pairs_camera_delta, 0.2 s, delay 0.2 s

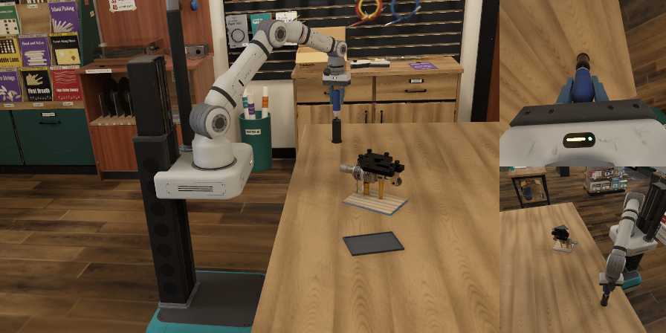R 376 -282 2148, 7 93 36, -86 -13 50, 34. Base. Camera 758, -7 -92 -38

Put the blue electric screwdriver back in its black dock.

position x=+1 y=+5 z=+2 rotation rx=+0.0 ry=+0.0 rz=-0.1 grip=-33
